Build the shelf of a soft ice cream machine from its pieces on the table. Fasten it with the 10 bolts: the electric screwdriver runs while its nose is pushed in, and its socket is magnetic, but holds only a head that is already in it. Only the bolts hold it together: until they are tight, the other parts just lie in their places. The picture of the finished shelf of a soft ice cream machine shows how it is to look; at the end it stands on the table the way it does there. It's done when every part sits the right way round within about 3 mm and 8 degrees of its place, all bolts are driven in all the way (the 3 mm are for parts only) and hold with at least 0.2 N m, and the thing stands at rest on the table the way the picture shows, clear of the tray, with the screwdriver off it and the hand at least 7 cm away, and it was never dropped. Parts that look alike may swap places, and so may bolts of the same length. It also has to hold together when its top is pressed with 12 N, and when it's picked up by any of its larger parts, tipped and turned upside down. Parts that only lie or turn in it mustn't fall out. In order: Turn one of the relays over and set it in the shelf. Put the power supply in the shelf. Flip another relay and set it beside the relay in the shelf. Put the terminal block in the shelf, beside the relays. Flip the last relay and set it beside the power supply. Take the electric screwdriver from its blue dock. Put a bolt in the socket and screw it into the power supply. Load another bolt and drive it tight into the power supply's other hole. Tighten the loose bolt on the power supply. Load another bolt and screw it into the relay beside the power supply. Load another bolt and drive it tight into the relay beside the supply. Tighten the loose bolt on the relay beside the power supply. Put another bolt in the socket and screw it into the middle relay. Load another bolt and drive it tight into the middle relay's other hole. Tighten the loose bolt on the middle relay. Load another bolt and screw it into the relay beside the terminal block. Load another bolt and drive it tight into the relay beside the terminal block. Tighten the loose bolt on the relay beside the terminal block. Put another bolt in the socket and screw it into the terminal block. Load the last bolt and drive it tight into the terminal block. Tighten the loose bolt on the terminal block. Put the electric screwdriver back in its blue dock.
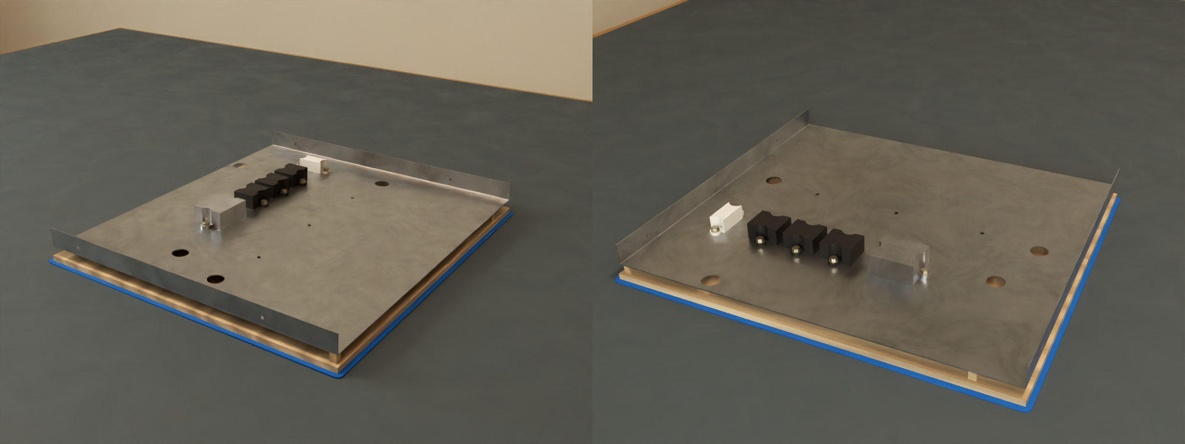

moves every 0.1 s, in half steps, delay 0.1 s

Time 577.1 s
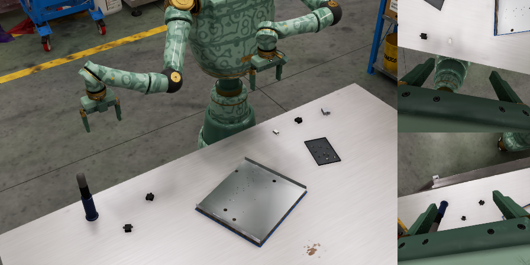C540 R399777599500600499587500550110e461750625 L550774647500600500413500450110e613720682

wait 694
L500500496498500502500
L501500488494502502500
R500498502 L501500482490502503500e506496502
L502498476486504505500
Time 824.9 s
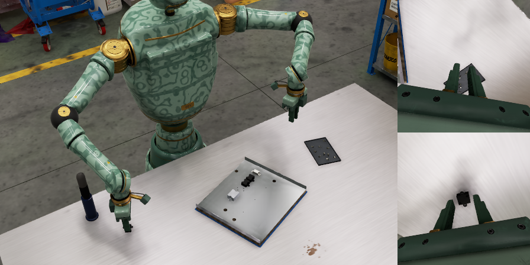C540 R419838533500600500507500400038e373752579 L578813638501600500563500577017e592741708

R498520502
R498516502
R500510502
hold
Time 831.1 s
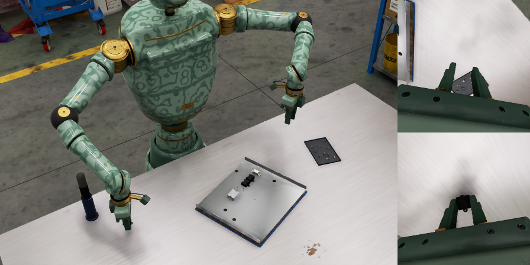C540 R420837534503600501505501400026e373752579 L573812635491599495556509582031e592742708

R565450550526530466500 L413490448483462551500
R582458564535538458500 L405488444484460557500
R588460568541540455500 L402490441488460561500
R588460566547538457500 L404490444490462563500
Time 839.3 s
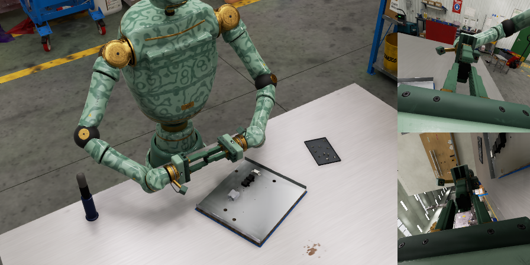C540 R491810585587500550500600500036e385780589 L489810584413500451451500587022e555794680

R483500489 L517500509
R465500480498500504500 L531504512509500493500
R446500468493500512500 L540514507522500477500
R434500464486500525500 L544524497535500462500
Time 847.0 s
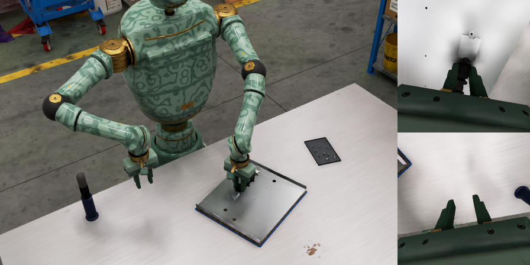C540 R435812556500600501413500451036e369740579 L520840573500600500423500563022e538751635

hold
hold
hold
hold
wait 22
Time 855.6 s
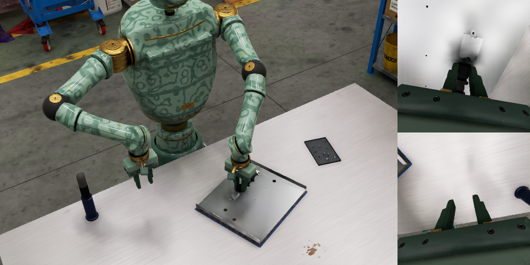C540 R435812556500600501413500451036e369740579 L521841573500600500423500563022e538752635

hold
hold
hold
hold
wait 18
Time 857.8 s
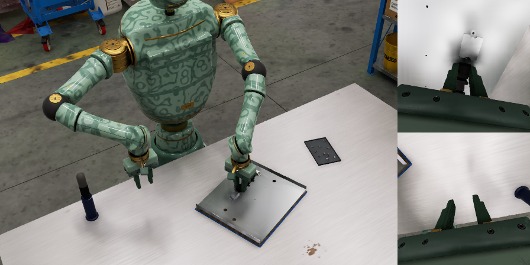C540 R435812556500600501413500451036e369740579 L521841573500600500423500563022e538752635

hold
hold
hold
hold
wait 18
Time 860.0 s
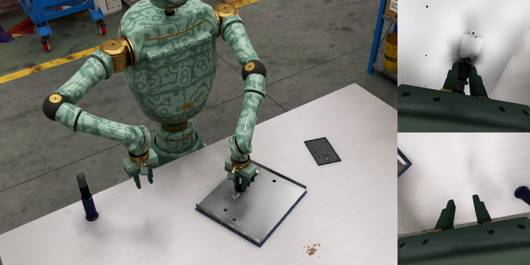C540 R435812556500600501413500451036e369740579 L521841573500600500423500563022e538752635

hold
hold
hold
hold
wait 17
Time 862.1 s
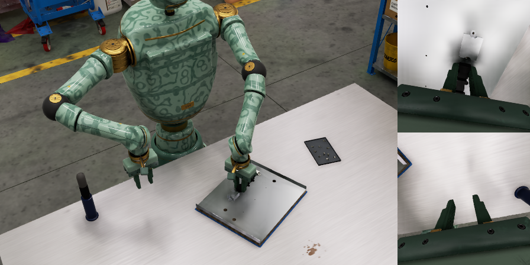C540 R435812556500600501413500451036e369740579 L521841573500600500423500563022e538752635

hold
hold
hold
hold
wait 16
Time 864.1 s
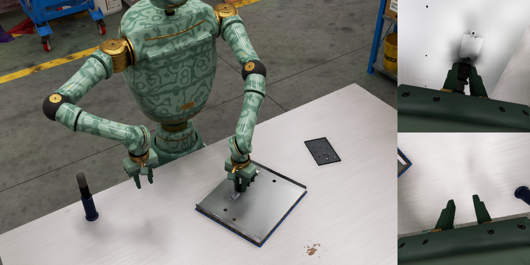C540 R435812556500600501413500451036e369740579 L521841573500600500423500563022e538752635

hold
hold
hold
hold
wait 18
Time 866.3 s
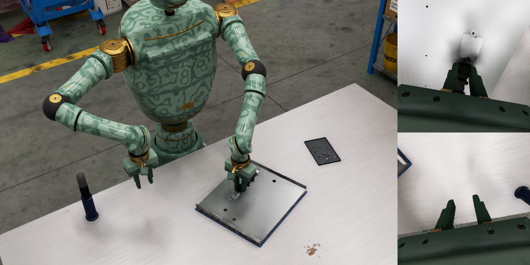C540 R435812556500600501413500451036e369740579 L521841573500600500423500563022e538752635

hold
hold
hold
hold
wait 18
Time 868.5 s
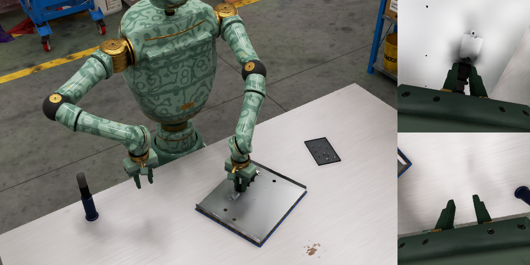C540 R435812556500600501413500451036e369740579 L521841573500600500423500563022e538752635

hold
hold
hold
hold
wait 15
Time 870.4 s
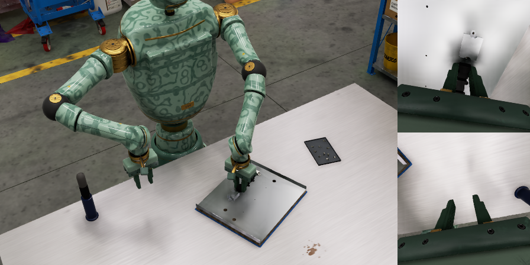C540 R435812556500600501413500451036e369740579 L521841573500600500423500563022e538752635

hold
hold
hold
hold
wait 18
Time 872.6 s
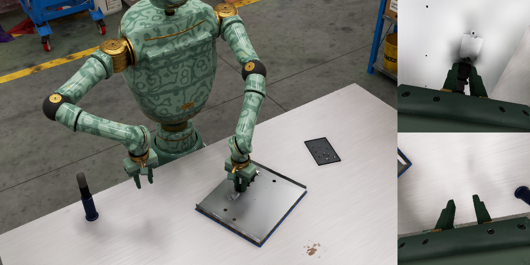C540 R435812556500600501413500451036e369740579 L521841573500600500423500563022e538752635

hold
hold
hold
hold
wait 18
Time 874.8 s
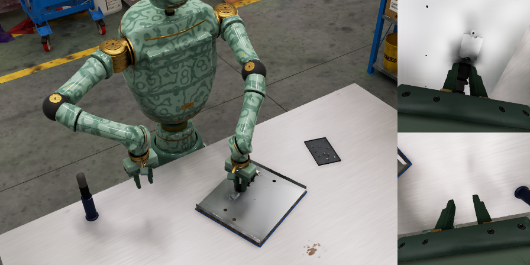C540 R435812556500600501413500451036e369740579 L521841573500600500423500563022e538752635

hold
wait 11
L498502502500500502515
L498500502500500502505
L498494500
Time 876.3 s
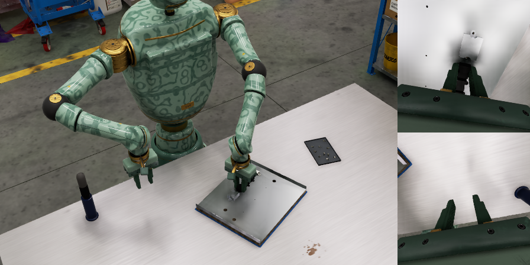C540 R435812556500600501413500451036e369740579 L521841573500600500423500563023e538752635

L500482500
L504466504
L509446513
L522438526
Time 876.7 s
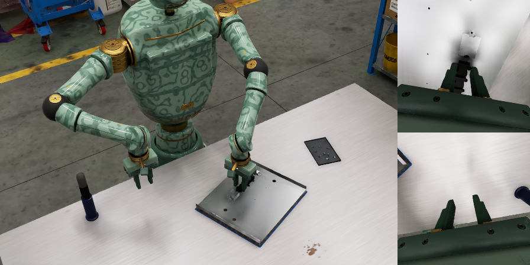C540 R435812556500600501413500451036e369740579 L521837573499600500423499564027e540748635

L541446545
L554458560
L560466568
L562468570
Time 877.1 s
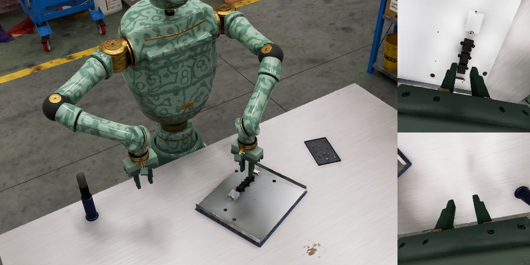C540 R435812556500600501413500451036e369740579 L529826582499600499423500563027e555736641

L564470570
L564472570
L564472570
L561474572
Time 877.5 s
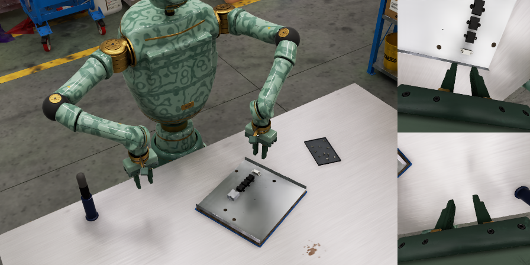C540 R435812556500600501413500451036e369740579 L543819597499600499423500563027e571728654

L563480574502500498500e553486578
L565484576e552500586
L565488578e546506593
L565490578
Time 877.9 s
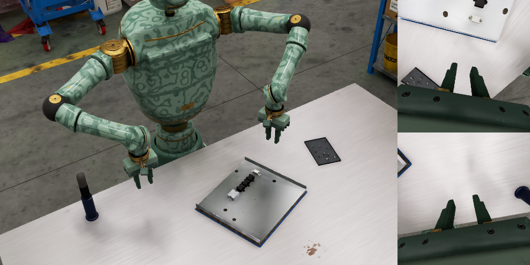C540 R435812556500600501413500451036e369741579 L556814613499600499423500563027e583725671

L561492578e532510592
L557496574
L558498566
L550496555
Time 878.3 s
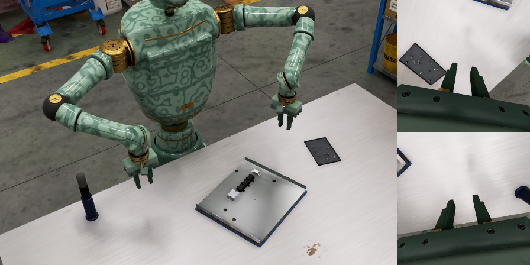C540 R435812556500600501413500451036e369741579 L570813629499600500423500563027e590727692

L535498540e505512548
L521498523
L509500509
hold
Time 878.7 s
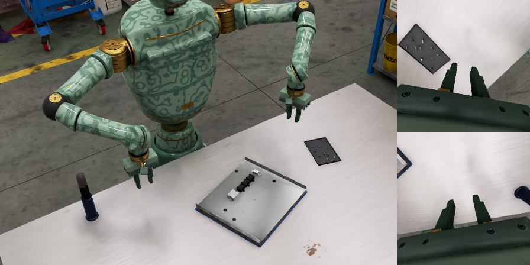C540 R435812556500600501413500451036e369740579 L578812638499600500423500564027e592728703

hold
hold
hold
B500501500
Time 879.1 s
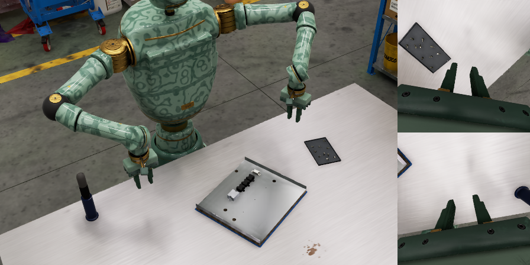C540 R435812556500600501413500451036e369740579 L579812638500600500423500563027e592728703

B500508500
L500500502 B500519500
B500531500
B501541500
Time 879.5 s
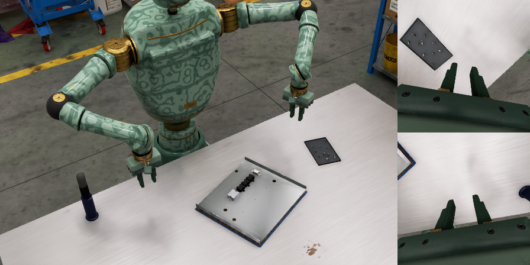C540 R440812559500600501413501451036e373740581 L583812641500600500423500563027e595728705

B501547500
B500550500
B500549500
B501544500
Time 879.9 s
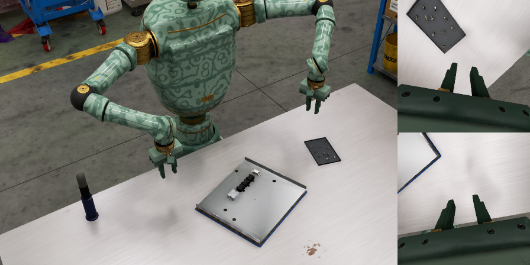C540 R458812570500600501413500451036e390740591 L602812652500600500423500563027e613728715

B501537500
B500526500
B500513500
hold
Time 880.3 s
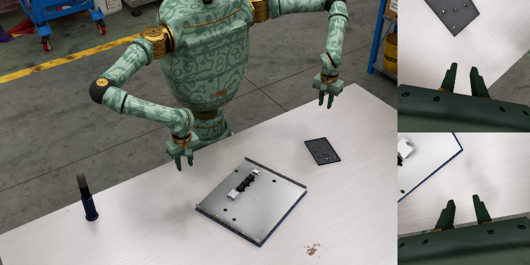C540 R471812577500600501413500451036e404740599 L614813659499600500423499563027e626728723

hold
hold
hold
hold
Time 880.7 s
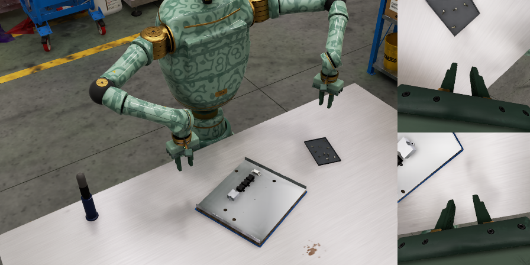C540 R471812577500600501413500451036e405740599 L614812659500600500423500563027e627728724

hold
hold
hold
hold
hold
